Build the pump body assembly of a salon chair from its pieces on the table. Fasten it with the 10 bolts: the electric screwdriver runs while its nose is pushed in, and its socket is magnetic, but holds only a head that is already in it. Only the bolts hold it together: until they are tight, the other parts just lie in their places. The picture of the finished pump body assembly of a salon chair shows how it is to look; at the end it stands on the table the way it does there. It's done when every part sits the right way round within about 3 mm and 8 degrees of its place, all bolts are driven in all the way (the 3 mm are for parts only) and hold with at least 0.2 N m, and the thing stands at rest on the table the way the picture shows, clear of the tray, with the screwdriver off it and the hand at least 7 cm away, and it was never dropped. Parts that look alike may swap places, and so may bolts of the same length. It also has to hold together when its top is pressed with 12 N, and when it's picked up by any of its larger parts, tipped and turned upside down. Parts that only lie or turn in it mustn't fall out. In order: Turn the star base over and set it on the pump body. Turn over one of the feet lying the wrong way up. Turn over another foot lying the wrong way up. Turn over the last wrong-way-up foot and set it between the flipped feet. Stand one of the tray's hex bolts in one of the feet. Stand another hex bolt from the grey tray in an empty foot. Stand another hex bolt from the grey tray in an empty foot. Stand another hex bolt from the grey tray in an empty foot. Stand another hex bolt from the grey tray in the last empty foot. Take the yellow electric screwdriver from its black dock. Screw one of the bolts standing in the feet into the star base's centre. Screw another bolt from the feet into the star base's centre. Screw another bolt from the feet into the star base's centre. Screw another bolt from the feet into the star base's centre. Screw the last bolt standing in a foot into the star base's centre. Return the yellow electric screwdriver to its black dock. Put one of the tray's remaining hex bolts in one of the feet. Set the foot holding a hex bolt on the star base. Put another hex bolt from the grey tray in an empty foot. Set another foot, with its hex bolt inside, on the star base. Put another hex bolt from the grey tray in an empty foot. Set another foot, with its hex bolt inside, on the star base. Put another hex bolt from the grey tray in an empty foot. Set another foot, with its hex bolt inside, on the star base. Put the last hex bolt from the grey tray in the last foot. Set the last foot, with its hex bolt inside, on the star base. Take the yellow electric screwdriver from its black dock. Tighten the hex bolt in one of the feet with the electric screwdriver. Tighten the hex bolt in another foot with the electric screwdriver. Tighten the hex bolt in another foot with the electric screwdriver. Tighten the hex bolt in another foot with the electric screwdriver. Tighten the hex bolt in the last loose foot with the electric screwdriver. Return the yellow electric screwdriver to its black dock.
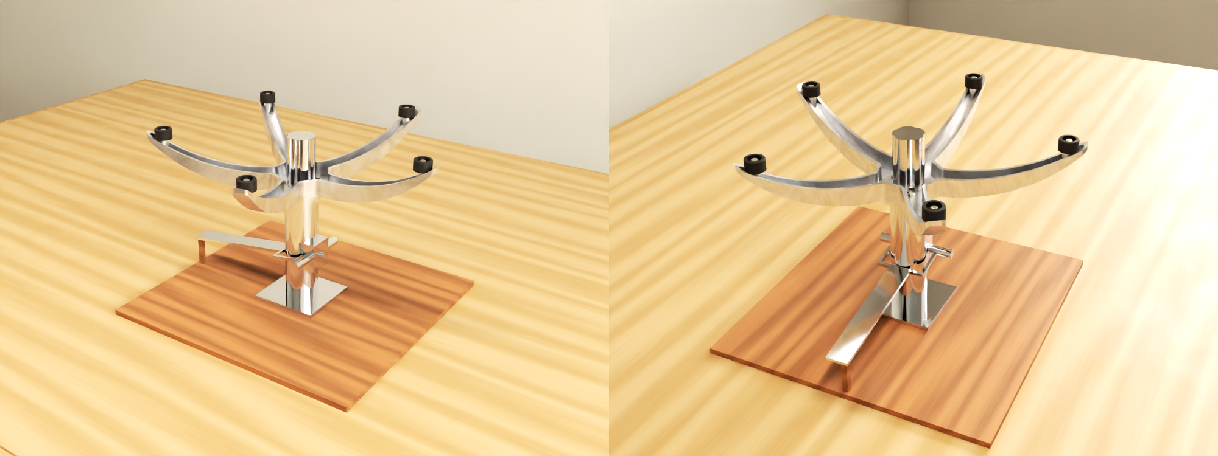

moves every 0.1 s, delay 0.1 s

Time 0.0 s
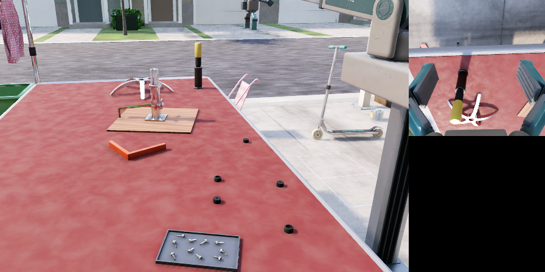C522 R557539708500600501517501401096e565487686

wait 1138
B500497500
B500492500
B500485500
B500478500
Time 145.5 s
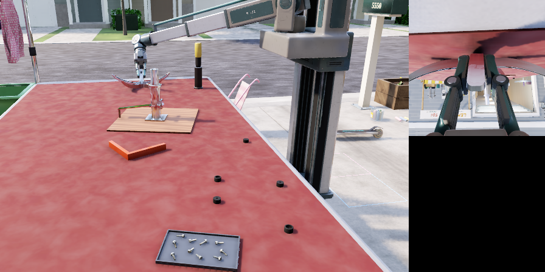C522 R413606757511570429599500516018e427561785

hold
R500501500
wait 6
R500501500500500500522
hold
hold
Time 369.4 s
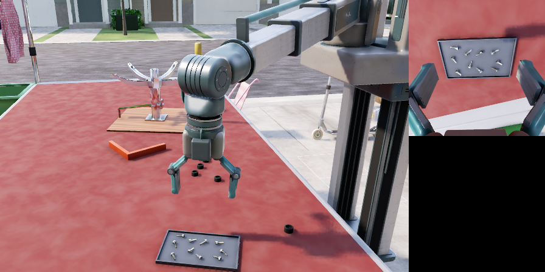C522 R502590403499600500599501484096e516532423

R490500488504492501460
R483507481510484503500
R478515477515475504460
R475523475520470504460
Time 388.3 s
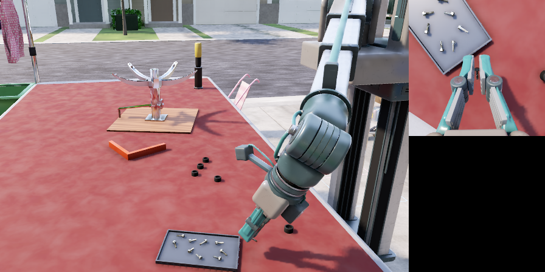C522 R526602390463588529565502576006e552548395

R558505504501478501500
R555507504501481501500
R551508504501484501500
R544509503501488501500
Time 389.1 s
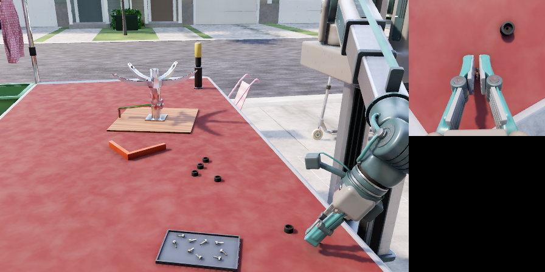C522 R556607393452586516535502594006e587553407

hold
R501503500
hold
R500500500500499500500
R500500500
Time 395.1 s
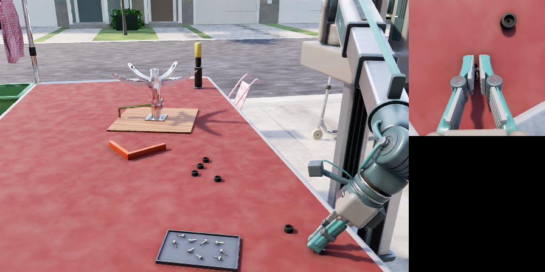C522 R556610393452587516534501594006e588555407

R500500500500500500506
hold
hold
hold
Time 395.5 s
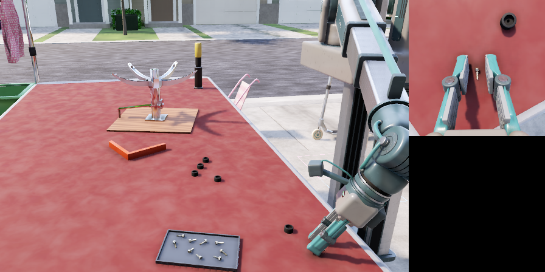C522 R556610393452586516534501594015e588555407

hold
R500500500499500497500
R499499501497500490500
R498499501494500483500
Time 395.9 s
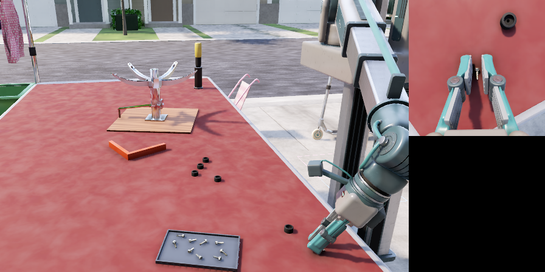C522 R556610393454587516534501594012e587555407

R497498501492500479500
R496499501491500478500
R497499501491500477500
R497499501492500477500
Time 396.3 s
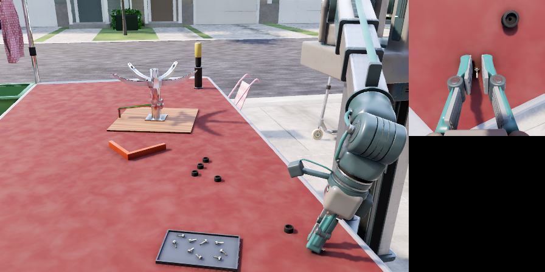C522 R555609394474596509534501594012e578551411

R497499500492500477500
R498499500493500480500
R498500500495500487500
R499500500497500493500
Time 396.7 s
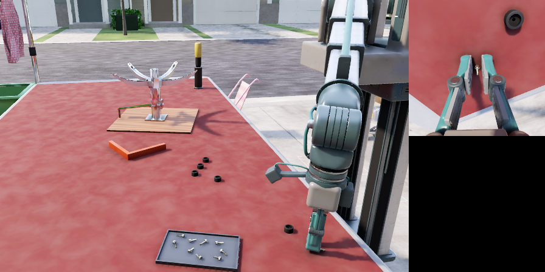C522 R554609394497600501534500594012e565548415

R500500500
hold
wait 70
R499501501
R499502501
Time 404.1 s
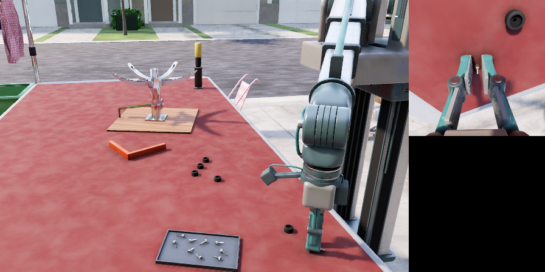C522 R554609394501600499534501594012e562548416

R499503501
R500504500
hold
R500503499
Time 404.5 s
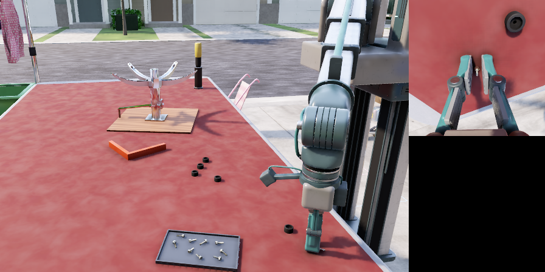C522 R554610394501600499534501594012e562549416

hold
R500501500500501500488
hold
hold
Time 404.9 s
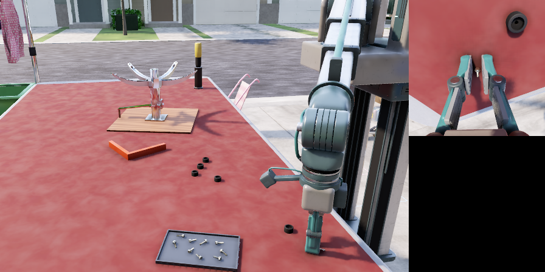C522 R554610394501600499535501594012e562550416

R500500500500500500500
hold
hold
hold
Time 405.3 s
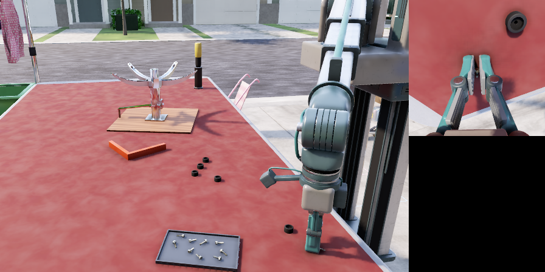C522 R554610394501600499535501594006e562550416

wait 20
R500497501501500501500
R499490502503499505500
R499484505507499512500
R498482508512498521500
R498484510516498528500
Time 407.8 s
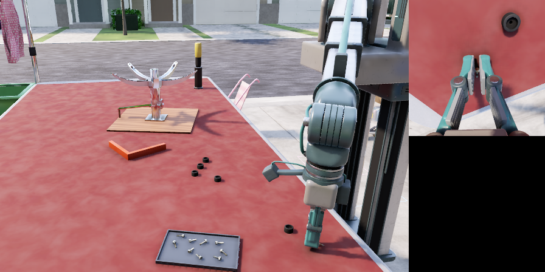C522 R553607395494600503534499594006e564547416

R498487511518498533500
R498489511518499536500
R499491511516499538500
R499491512515499539500
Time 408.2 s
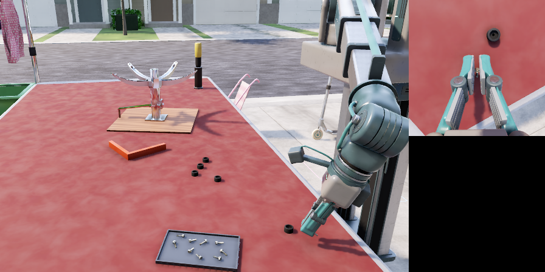C522 R553603398461590520534494594006e579548410

R499492512513499539500
R498492512512499539500
R497494513510498540500
R496496513509498538500
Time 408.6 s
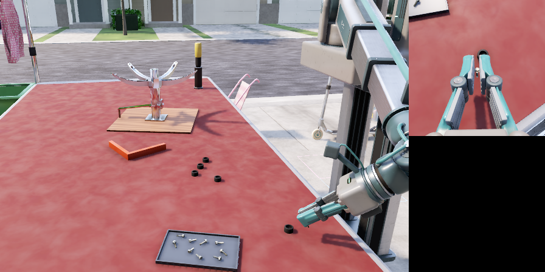C522 R553601403424557531535496593006e598562408

R493501513508497535500
R491506511506498528500
R490510509504499518500
R491511506
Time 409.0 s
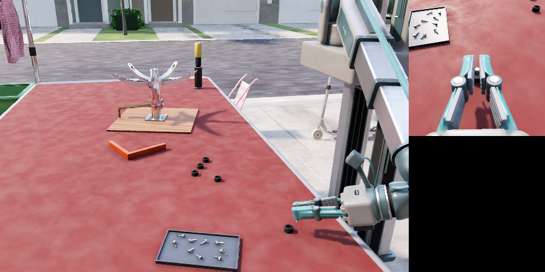C522 R551602406410529532533501594006e604575410

hold
hold
hold
hold
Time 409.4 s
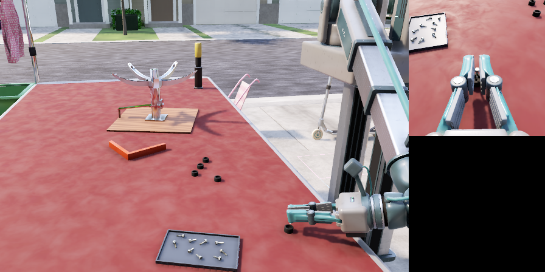C522 R549605407408524532533502594006e603581411

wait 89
R500501500
R499503499
R498504499
R498505499
R498505499
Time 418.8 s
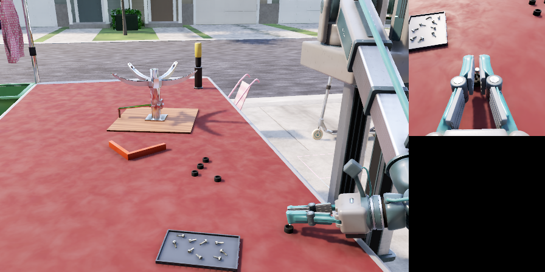C522 R549605407408524532533502594006e602582411

R499505500
R499504500
hold
hold
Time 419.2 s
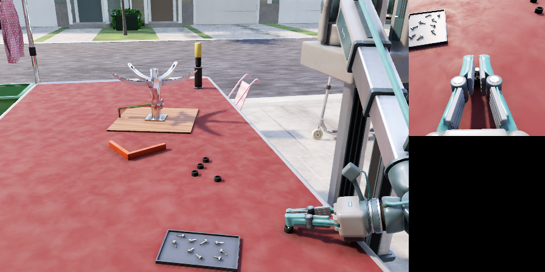C522 R549607407408524532533502594006e602583411

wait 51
R501500500
hold
hold
hold
hold
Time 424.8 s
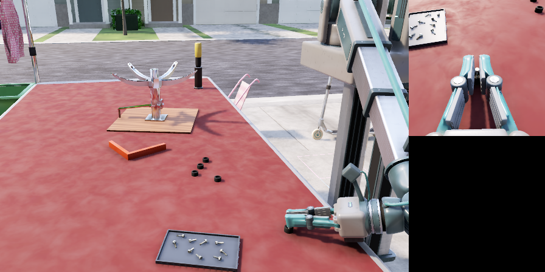C522 R549607407408524532533502594006e602583411

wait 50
R499501500
hold
R499502500
hold
R499502500
R499503500
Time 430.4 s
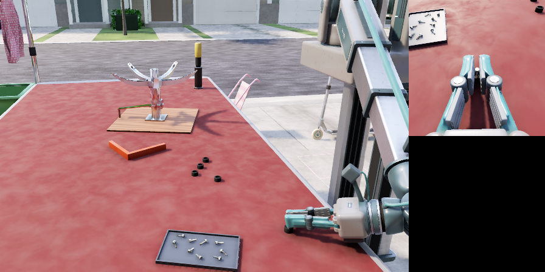C522 R549607407408524532533502594006e602584411

hold
R500502500
hold
hold
